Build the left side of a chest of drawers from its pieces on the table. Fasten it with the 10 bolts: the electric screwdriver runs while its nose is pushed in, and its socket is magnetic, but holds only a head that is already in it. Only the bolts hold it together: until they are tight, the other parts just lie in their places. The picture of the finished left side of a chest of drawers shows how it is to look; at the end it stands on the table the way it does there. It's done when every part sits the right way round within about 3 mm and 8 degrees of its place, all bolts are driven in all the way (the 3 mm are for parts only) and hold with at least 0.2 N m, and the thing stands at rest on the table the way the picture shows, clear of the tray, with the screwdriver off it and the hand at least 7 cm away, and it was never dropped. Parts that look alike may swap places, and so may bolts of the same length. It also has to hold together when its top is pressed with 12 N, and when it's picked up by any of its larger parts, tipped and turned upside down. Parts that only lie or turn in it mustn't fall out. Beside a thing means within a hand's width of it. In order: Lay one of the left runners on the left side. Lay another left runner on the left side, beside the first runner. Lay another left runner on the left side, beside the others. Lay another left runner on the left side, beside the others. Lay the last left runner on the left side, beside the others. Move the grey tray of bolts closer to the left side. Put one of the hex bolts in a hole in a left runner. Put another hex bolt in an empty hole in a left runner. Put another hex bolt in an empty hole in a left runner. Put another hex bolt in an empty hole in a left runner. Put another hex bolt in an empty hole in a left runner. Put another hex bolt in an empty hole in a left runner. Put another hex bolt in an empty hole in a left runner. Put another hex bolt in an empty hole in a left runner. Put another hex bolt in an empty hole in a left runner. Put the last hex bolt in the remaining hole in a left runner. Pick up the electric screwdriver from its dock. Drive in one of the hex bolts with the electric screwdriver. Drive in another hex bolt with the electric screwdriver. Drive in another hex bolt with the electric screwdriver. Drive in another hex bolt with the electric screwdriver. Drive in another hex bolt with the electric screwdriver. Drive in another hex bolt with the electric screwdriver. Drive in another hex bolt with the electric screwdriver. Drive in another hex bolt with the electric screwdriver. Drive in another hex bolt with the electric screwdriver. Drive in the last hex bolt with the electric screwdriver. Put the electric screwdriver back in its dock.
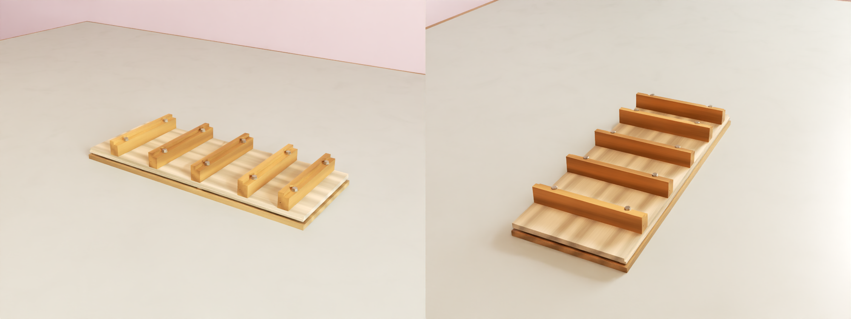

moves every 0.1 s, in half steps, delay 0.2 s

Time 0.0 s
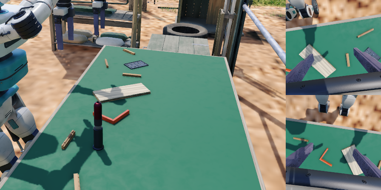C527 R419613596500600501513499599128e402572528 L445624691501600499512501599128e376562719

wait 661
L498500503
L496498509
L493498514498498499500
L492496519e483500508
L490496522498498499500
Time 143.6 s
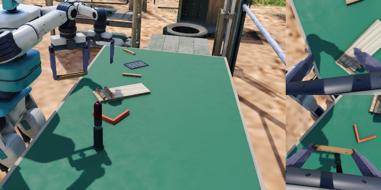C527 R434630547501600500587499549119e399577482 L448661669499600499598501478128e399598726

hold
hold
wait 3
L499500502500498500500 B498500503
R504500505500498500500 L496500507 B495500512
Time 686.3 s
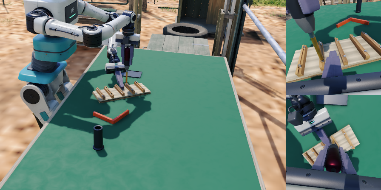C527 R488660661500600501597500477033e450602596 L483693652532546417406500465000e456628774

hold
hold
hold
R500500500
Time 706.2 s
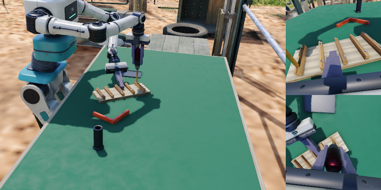C527 R503662668503600501597497477033e454600609 L483693652532546417406501465000e456628774

R497510498
R497506498
R497500498
R494496498
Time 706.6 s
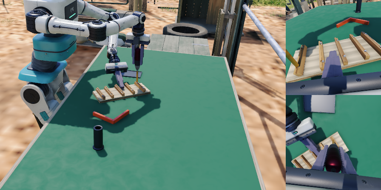C527 R503662668503600501597498477033e454599609 L483693652531546417406501465000e456628774

R494494498
R498490499
R503484499
R502482501
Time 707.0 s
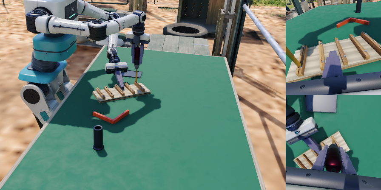C527 R502660668500600500597500477033e454598610 L483693652531546417406500465000e456628774

R500482500
R501480496
R502482494
R502486497
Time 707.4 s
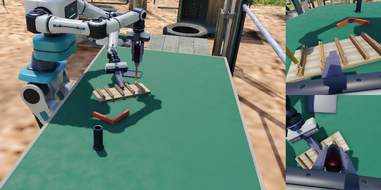C527 R502657668501600500597500477033e454597610 L483693652531546417406500465000e456628774

R502492497
R501496498
hold
hold
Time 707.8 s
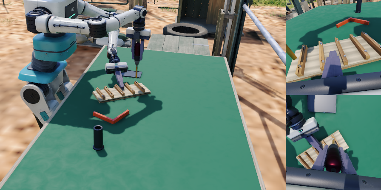C527 R502654667500600500597500477033e454595610 L483693652531546417406500465000e456628774

hold
hold
hold
hold
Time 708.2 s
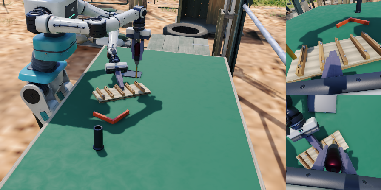C527 R502654667501600500597500477033e454595610 L483693652531546417406500465000e456628774

hold
hold
hold
hold
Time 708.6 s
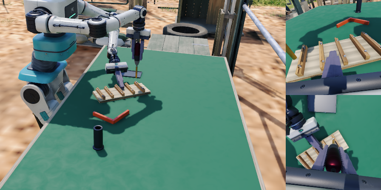C527 R502654667501600500597500477033e454595610 L483693652531546417406500465000e456628774

hold
hold
hold
hold
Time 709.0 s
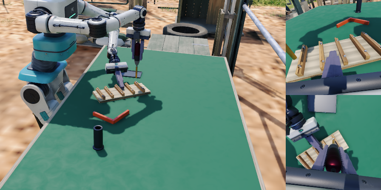C527 R502654667501600500597500477033e454595610 L483693652531546417406500465000e456628774

hold
hold
hold
hold
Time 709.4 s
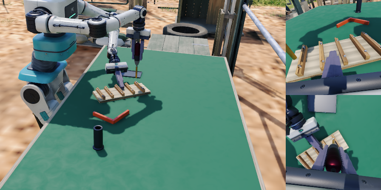C527 R502654667501600500597500477033e454595610 L483693652531546417406500465000e456628774

hold
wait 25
R502502501
R502514504
R503524507
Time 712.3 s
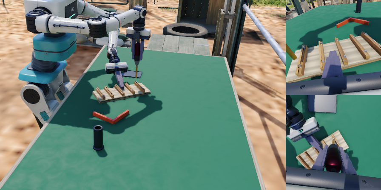C527 R502654667501600501597500477033e454595610 L483693652531546417406500465000e456628774

R504522505
R503516502
hold
hold
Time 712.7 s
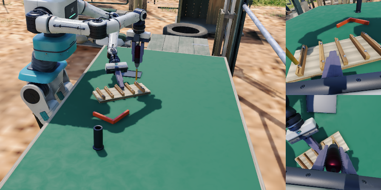C527 R502658668500600500597500477033e454597611 L483693652531546417406500465000e456628774

R502498501
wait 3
R501504498
R501506498
R501506498
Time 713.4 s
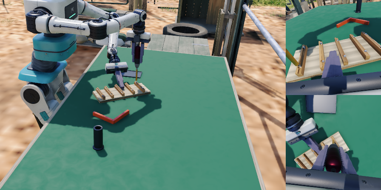C527 R502659668501600500597500477033e454597611 L483693652531546417406500465000e456628774

R503506499
R503506499
R500504500
R500506500
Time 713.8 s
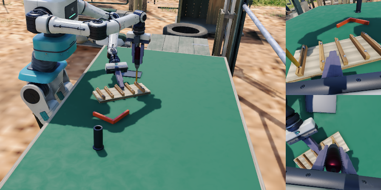C527 R502660668501600501597500477033e454598611 L483693652532546417406500465000e456628774

R501508498
R501510498
hold
hold
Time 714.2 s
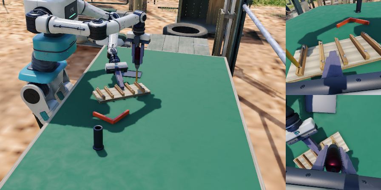C527 R502661668501600501597499477033e454598611 L483693652532546417406501465000e456628774

R498510499
hold
hold
R499510497
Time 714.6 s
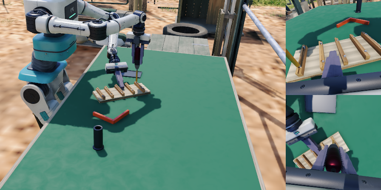C527 R502661668501600500597499477033e454598611 L483693652532546417406501465000e456628774

hold
hold
hold
R498510499
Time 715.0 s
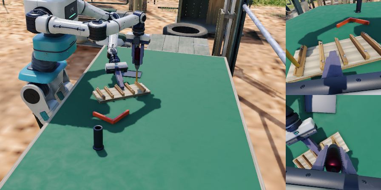C527 R502661668502600501597499477033e454599610 L483693652532546417406501465000e456628774

hold
hold
R499510497
hold
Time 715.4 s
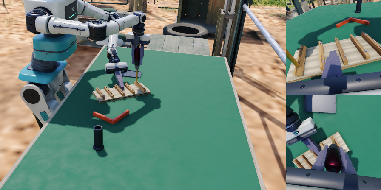C527 R502661668502600501597499477033e454599610 L483693652532546417406501465000e456628774

hold
R497510498
hold
hold
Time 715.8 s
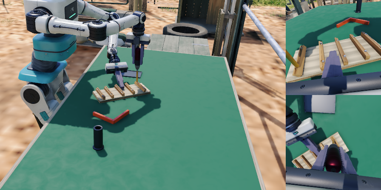C527 R503662668502600501597498477033e454599610 L483693652532546417406501465000e456628774

R495512497
hold
hold
hold
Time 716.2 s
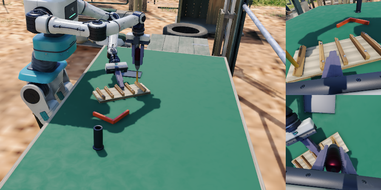C527 R503662669503600501597497477033e454599610 L483693652532546417406501465000e456628774

hold
hold
hold
hold
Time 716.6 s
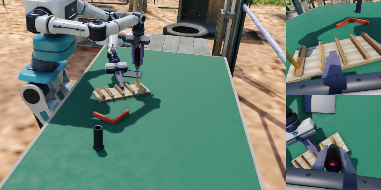C527 R503662669503600501597497477033e454599610 L483693652532546417406501465000e456628774

hold
Re501496506
hold
hold
